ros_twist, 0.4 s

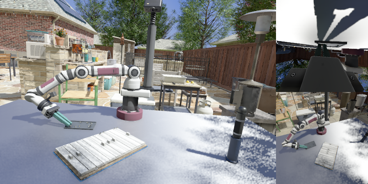R 235 -302 20, 15 85 -51, -99 17 0, 6. Camera 1064 57 396, -98 -1 -21, -3 100 7

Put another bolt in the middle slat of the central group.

twist: {linear: {x: 0.020, y: 0.033, z: 0.049}, angular: {x: -0.18, y: 0.20, z: -0.18}}
gripper: {position: 0.000}
